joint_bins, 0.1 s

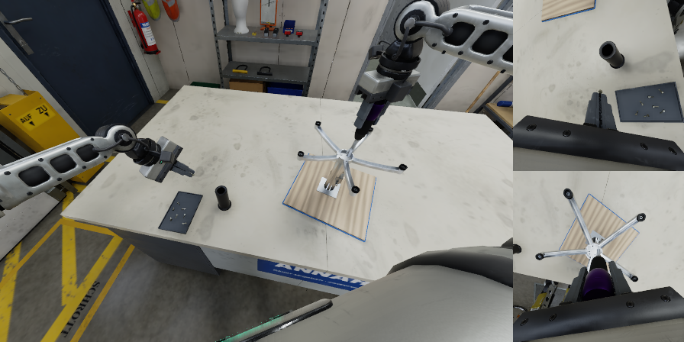R joints 103 76 -99 97 -87 94 21, 413 -422 300, 0 -1 -100, 0 -100 1, 37. L joints 69 31 -86 76 -83 54 -110, 526 64 142, 8 -52 -85, -53 70 -48, 2. Torso joints 476. Base. Head -18 50. Camera 112 -23 585, 61 -20 -77, -31 -95 0

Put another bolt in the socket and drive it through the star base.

128 128 128 128 128 128 128 62 123 133 136 133 139 120 141 0 128 128 128 128 128 128
